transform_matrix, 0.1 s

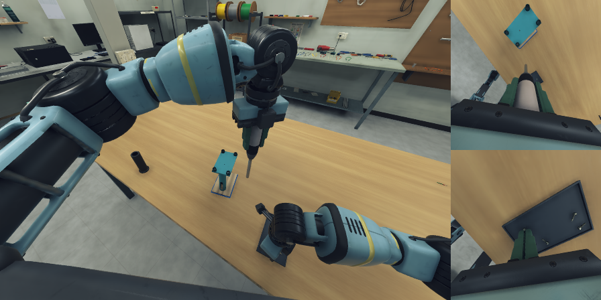R 331 -128 15, 0 0 -100, 78 -63 0, 2. L 485 -33 338, 0 0 -100, 37 -93 0, 32. Base. Camera 174 9 602, 72 8 -69, 11 -99 0
right matrix: 0.631 0.776 -0.004 0.331 0.776 -0.631 0.001 -0.128 -0.002 -0.004 -1.000 0.015; gripper: 0.002
left matrix: 0.928 0.373 0.000 0.485 0.373 -0.928 0.001 -0.033 0.001 -0.001 -1.000 0.338; gripper: 0.032
base: 0.000 0.000 0.000

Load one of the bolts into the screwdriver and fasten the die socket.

right matrix: 0.630 0.776 -0.006 0.331 0.776 -0.630 0.001 -0.128 -0.003 -0.006 -1.000 0.014; gripper: 0.000
left matrix: 0.928 0.373 0.001 0.484 0.373 -0.928 0.001 -0.033 0.001 -0.001 -1.000 0.339; gripper: 0.022
